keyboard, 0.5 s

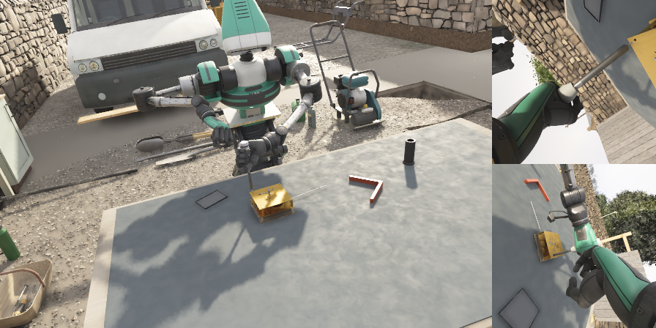R -179 596 1247, -10 87 -49, 81 -21 -55, 3, tips 18 34 107, 18 60 108, 6 43 74, -10 41 66, -21 39 60. L -97 592 1074, -25 3 -97, 96 -7 -26, 0, tips 35 -65 102, 20 -38 68, 5 -37 68, -10 -32 64, -22 -31 60. Base. Camera 1563, -7 47 88, 99 14 0

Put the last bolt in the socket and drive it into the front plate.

R> a24 r14 s8 i16 e10 l6 x1 L> middle 0 -1 0
